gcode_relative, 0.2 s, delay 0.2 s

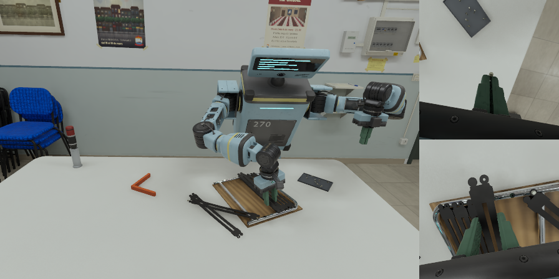R 570 -104 72, -7 17 -98, 40 -90 -18, 27. L 438 299 276, 0 0 -100, 0 100 0, 2. Base. Camera 1355 -376 654, -92 3 -38, 2 100 2

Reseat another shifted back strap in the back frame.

T1 G91 G1 X-2.0 Y-0.7 Z-2.0 A0.1 B0.5 C0.0 S17.3
T2 G91 G1 X0.0 Y0.0 Z0.0 A0.0 B0.0 C0.0 S0.0
